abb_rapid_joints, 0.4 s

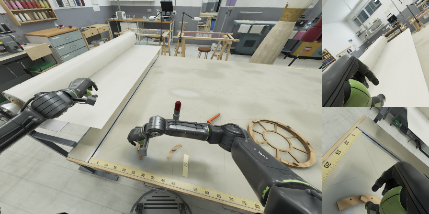R joints 58 13 -82 103 52 -61 14, 361 123 820, 0 0 -100, 28 96 0, 11, tips 15 28 124, 16 66 125, 7 43 74, -10 40 66, -22 39 59. L joints 33 71 -28 126 24 -57 57, 533 328 1037, 57 3 -82, -82 -4 -57, 10, tips 15 -29 124, 15 -64 125, 7 -44 74, -10 -40 66, -22 -39 59. Torso joints 395. Base. Head 0 45. Camera 103 2 1366, 71 0 -71, 0 -100 0
T_ROB_R: MoveAbsJ [58.3,13.4,-81.9,103.5,51.5,-60.6,14.1], vmax, fine, tool0;
T_ROB_R: g_MoveTo 11.3;
T_ROB_R: Set_thumb [15.2,28.2,124.2];
T_ROB_R: Set_index [15.6,65.6,125.2];
T_ROB_R: Set_middle [6.5,43.3,74.2];
T_ROB_R: Set_ring [-10.1,40.5,66.2];
T_ROB_R: Set_little [-21.6,39.2,59.2];
T_ROB_L: MoveAbsJ [32.9,70.7,-27.5,125.7,24.3,-56.6,57.4], vmax, fine, tool0;
T_ROB_L: g_MoveTo 10.2;
T_ROB_L: Set_thumb [15.1,-28.9,124.3];
T_ROB_L: Set_index [15.0,-64.3,125.4];
T_ROB_L: Set_middle [6.5,-44.0,73.8];
T_ROB_L: Set_ring [-9.9,-40.5,65.8];
T_ROB_L: Set_little [-21.6,-39.0,59.3];
Set_torso [394.6];
Set_base [0.0,0.0,0.0];
Set_head [0.0,45.1];

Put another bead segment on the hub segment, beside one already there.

T_ROB_R: MoveAbsJ [58.0,13.4,-82.1,103.1,51.3,-60.1,13.9], vmax, fine, tool0;
T_ROB_R: g_MoveTo 10.0;
T_ROB_R: Set_thumb [15.2,30.2,124.2];
T_ROB_R: Set_index [15.6,64.7,125.2];
T_ROB_R: Set_middle [6.6,43.5,73.7];
T_ROB_R: Set_ring [-10.1,40.5,66.4];
T_ROB_R: Set_little [-21.3,39.4,59.0];
T_ROB_L: g_MoveTo 10.4;
T_ROB_L: Set_thumb [15.0,-28.7,124.3];
T_ROB_L: Set_index [15.0,-64.9,125.4];
T_ROB_L: Set_middle [6.5,-43.9,73.5];
T_ROB_L: Set_ring [-9.9,-39.9,65.5];
T_ROB_L: Set_little [-21.5,-39.4,59.2];
Set_base [0.0,0.1,0.0];
